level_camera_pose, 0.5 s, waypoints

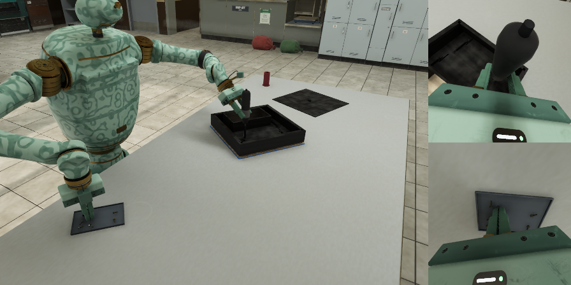R -375 632 661, 0 100 0, 82 0 57, 2. L 127 503 1110, 57 66 -48, -65 2 -76, 35. Base. Camera 1407, 0 50 87, 100 0 0
R406658415500600500582500557002 L532626527557566452435502424035 B500500500

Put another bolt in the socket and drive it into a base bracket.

R406658415501600500582500557000 L532626527558566452435502424026
